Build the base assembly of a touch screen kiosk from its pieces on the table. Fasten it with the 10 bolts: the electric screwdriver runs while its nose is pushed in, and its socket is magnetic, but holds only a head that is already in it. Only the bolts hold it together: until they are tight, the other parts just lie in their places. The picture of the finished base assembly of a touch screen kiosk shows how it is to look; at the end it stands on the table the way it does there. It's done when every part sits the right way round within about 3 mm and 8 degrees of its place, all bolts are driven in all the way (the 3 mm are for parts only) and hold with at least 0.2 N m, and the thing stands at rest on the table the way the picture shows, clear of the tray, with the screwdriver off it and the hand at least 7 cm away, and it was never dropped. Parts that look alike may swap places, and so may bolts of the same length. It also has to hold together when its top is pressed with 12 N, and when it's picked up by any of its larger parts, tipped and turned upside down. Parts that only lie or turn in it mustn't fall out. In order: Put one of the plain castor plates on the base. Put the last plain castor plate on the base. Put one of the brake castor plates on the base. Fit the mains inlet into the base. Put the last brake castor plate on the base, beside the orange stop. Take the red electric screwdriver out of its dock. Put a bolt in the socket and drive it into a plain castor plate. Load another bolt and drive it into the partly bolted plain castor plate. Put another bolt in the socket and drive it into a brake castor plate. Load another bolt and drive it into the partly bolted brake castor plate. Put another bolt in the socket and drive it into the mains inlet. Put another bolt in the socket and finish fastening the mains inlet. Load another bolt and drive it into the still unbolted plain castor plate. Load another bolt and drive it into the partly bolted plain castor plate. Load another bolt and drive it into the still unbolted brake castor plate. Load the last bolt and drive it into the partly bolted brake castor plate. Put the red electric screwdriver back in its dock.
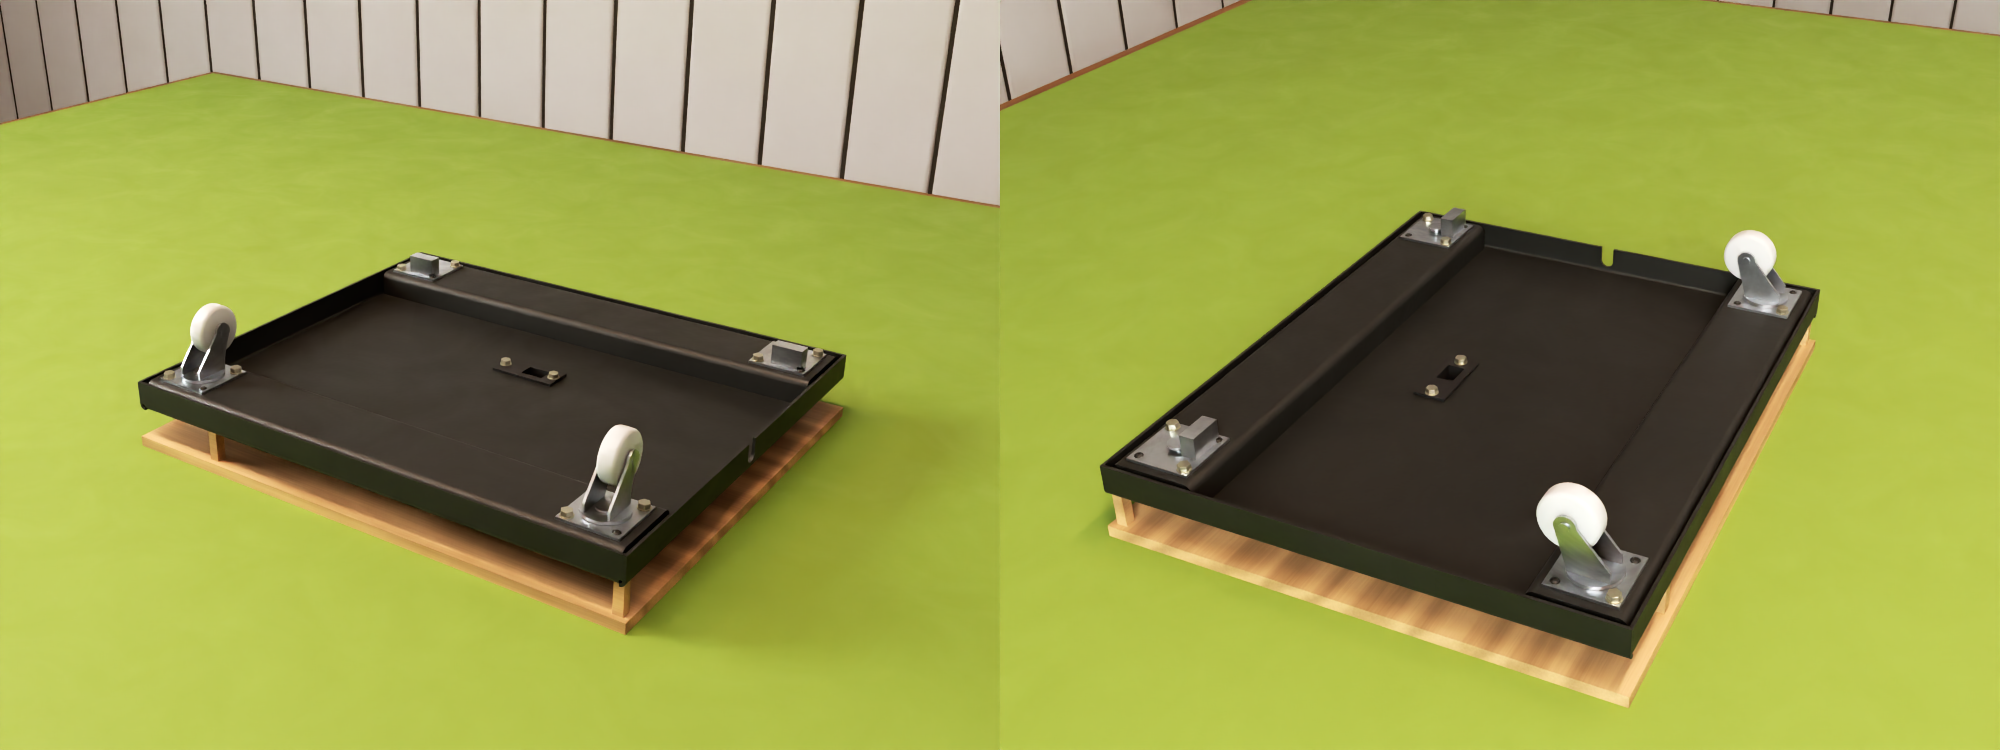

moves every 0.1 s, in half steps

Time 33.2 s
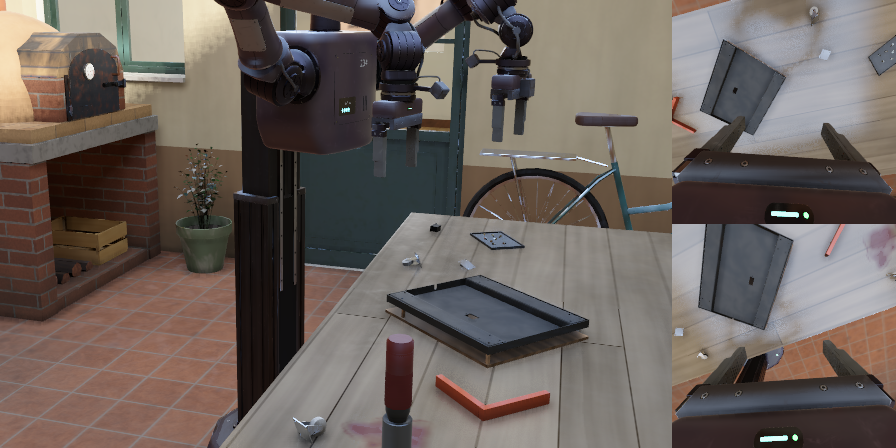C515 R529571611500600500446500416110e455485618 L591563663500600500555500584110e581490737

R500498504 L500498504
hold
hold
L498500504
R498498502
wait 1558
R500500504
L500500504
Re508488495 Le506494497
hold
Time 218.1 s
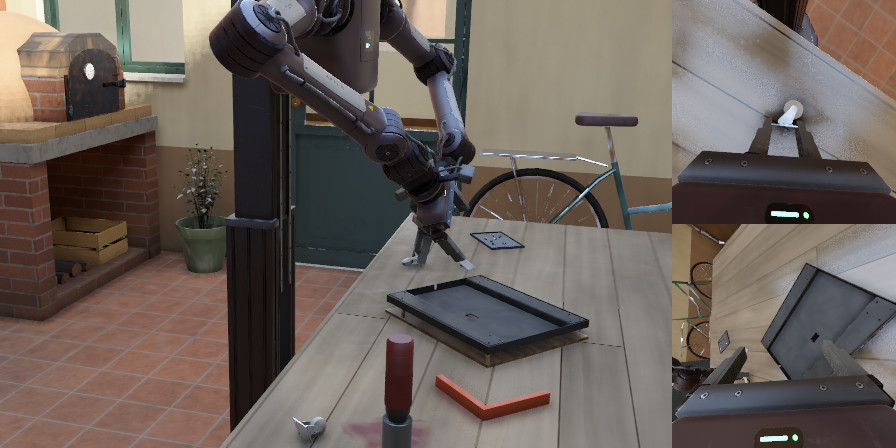C515 R562601614558569544485562423110e468510551 L553648714480598495482501598033e564533777

R513498607516508479500e488584525
R514488599515506483500
R513484589513504485500e498564528
R510484577511504487500
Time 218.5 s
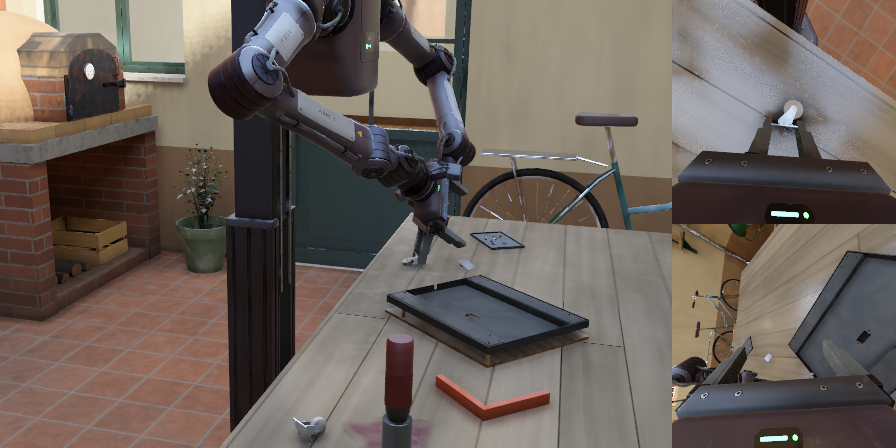C515 R566599635568556548491571430110e466526557 L553648715480598495482501598033e564533777

R507482563509502491500e504544520
R502486546506502495500
R503488530504502494500e505518508
R499494516
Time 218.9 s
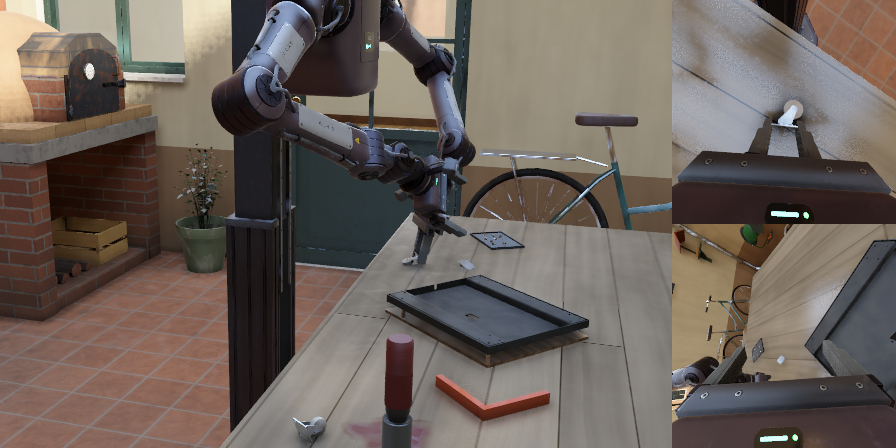C515 R567596644571550549493574434110e466534560 L553648715480598495482501598033e564533777

hold
hold
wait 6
R498498500500500500460
R498498500500500500460 L498494500
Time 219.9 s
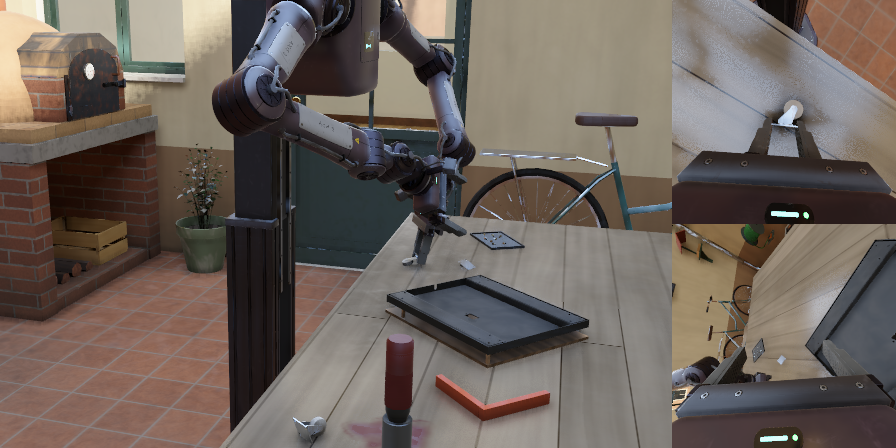C515 R567596644571550549493575434110e466534560 L553648715480598495482501598033e564533777

R498500500500500500460 L498486502
L500472500
R498498502 L500456496498500502500
R498498502500500500460 L507446487494496503500
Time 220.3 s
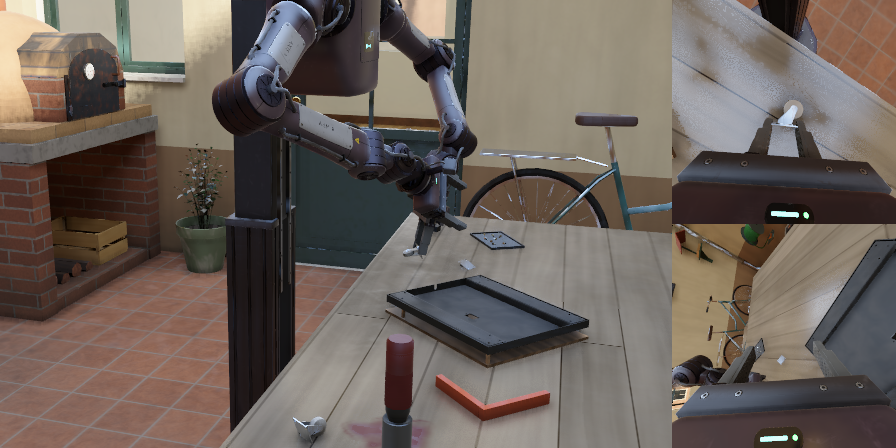C515 R567596644571550549493575434076e466534560 L553640714479598494481502598033e564530779

R498498500500500500460 L512442471489494507500
R498500500500500500460 L522444452481490512500e512480503
L532452432474486518500
L539458421470484522500
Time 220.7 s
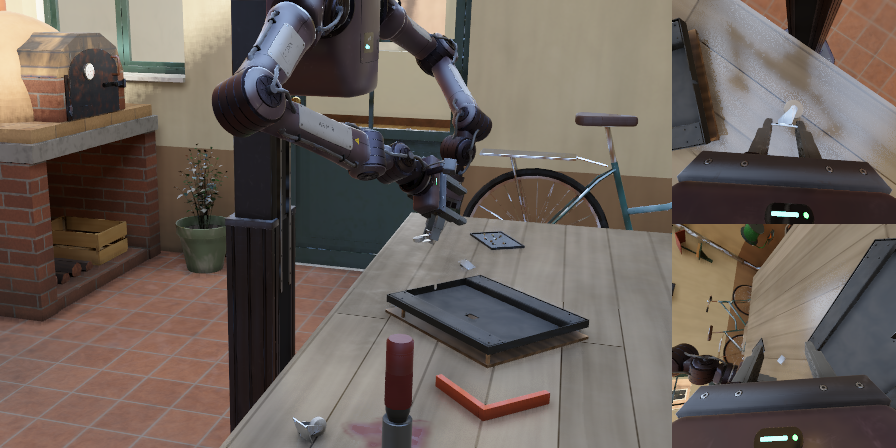C515 R567596644571550549493575434051e466534560 L559629702470593477472515595033e566526780

L543460413466482523500
L544462411466480523500
L541462413466480521500
L543460413464482521500
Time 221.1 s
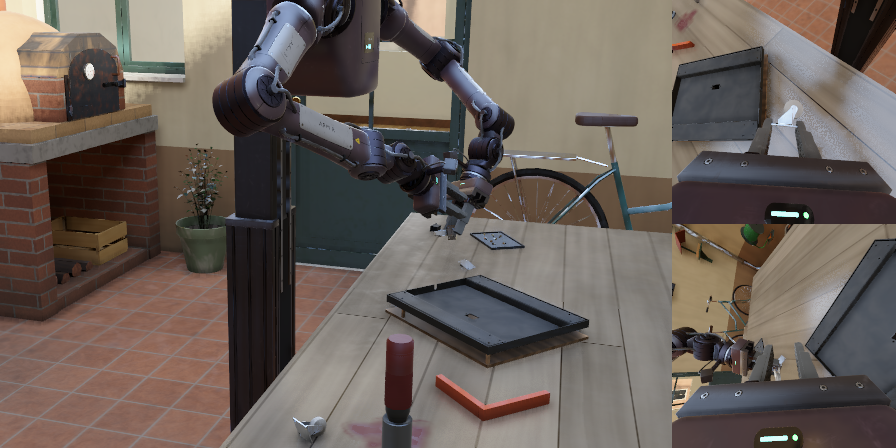C515 R567596644571550549493575434030e466534560 L569621682460577450455531584033e568529776

L545460413464482523500
R502500504 L548458412466482523500e515522461
R509504507 L549456414466480521500
R515510511 L545460423470482520500
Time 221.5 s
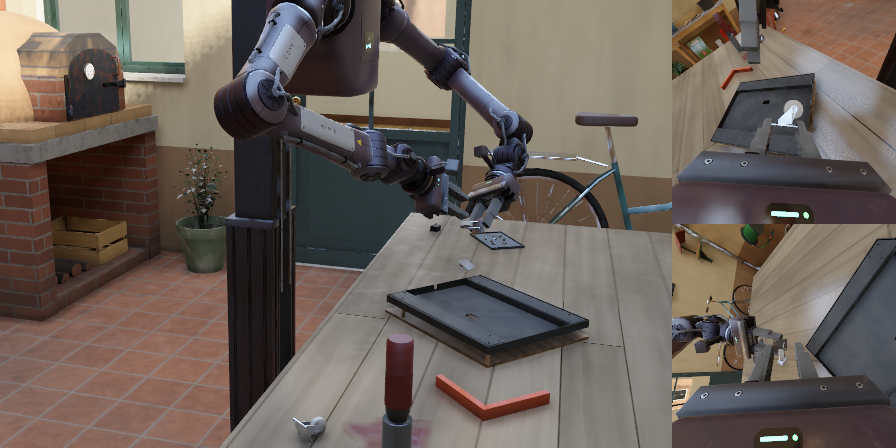C515 R569597645571551549493575434030e467535561 L580611663458553427438542566033e571534769

R519514516 L535468437474486518500e493542461
R517512515 L526474454481490512500
R511508511 L514484471487492507500e492526477
R503504506 L507490485492496503500
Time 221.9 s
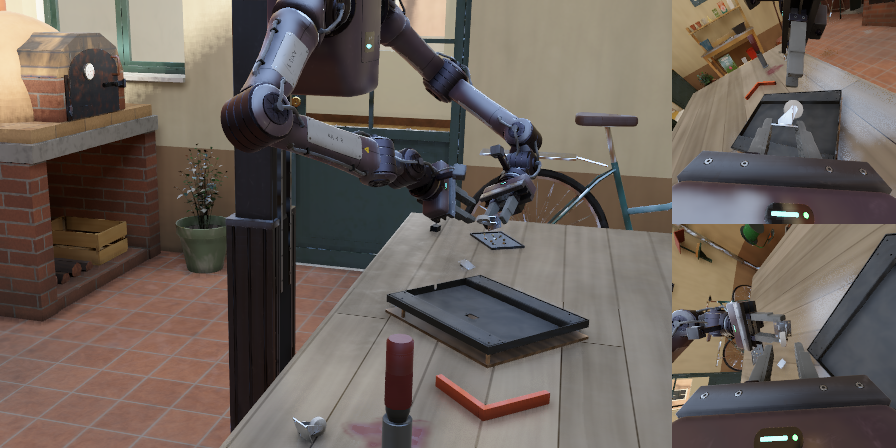C515 R572599648571550549493575434030e469541565 L586607654459540418430544556033e569541762

hold
L498498500500500500500
hold
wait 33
R500500502
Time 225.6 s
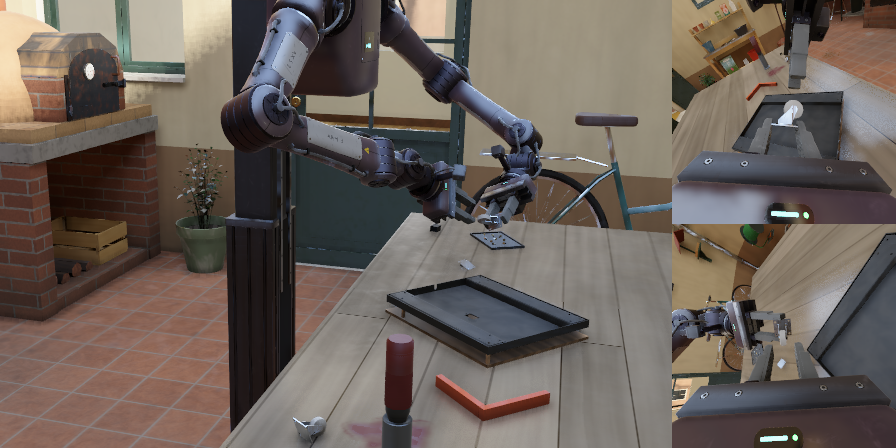C515 R572600648571550549493575434030e469541565 L586607654459539418430544556033e569542761

R502502504
R505506506
R513510511
R519512516498500500500
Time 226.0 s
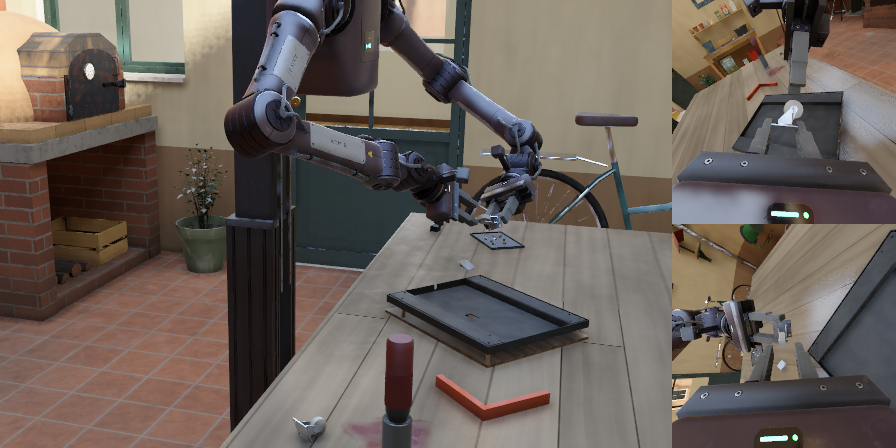C515 R575602650571551549493575434030e470544567 L586607654459539418430544556033e569542761

R523514518
R522512520498502500500
R519510516
R513508511
